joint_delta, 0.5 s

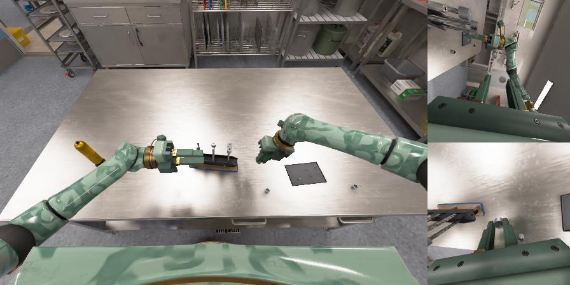R joints 58 45 -82 92 96 -70 63, 442 -188 851, 1 31 -95, 0 -95 -31, 18. L joints 19 37 -42 99 147 -60 11, 368 42 997, 0 -100 1, 0 1 100, 33. Torso joints 405. Base. Head 0 55. Camera 116 0 1432, 57 0 -82, 0 -100 0

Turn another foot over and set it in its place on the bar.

R433567590579656613341482 B500500500
